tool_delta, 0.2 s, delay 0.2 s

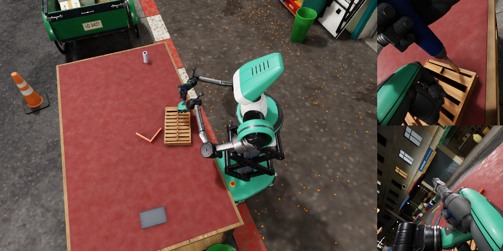R -42 1349 1162, 19 -11 -98, -98 -9 -18, 0, tips 67 95 80, 22 43 80, 5 37 75, -12 34 69, -28 42 73. L -55 1517 1153, 1 100 0, 83 -1 -56, 0, tips 21 -44 80, 17 -47 124, 6 -43 74, -9 -40 66, -23 -39 60. Base. Camera 1579, -1 83 56, 100 2 0

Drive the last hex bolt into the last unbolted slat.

R514501502500499500500t498501500i500500496m500502493r500502495l500500499 L500500500t499500501i500498500m500500500r500500500l500500500
